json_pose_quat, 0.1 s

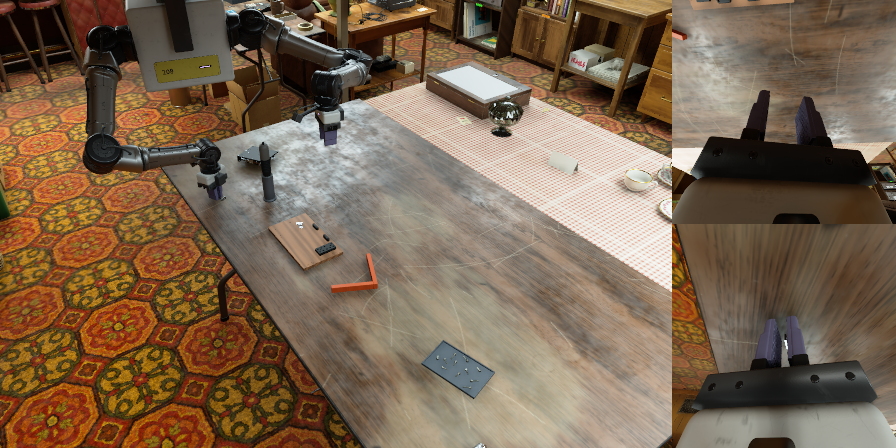R 272 4 18, 0 0 -100, -66 75 0, 11. L 480 367 283, 0 0 -100, -100 -1 0, 35. Base. Camera 1881 -34 1083, -76 23 -62, 30 95 -2
{"right": {"position": [0.272, 0.004, 0.018], "rotation": [0.002, -0.351, 0.936, -0.001], "gripper": 0.011}, "left": {"position": [0.480, 0.367, 0.283], "rotation": [0.000, 0.712, -0.703, 0.002], "gripper": 0.035}, "base": [0.000, 0.000, 0.000]}

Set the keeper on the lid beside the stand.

{"right": {"position": [0.273, 0.004, 0.015], "rotation": [0.003, -0.351, 0.937, -0.001]}}
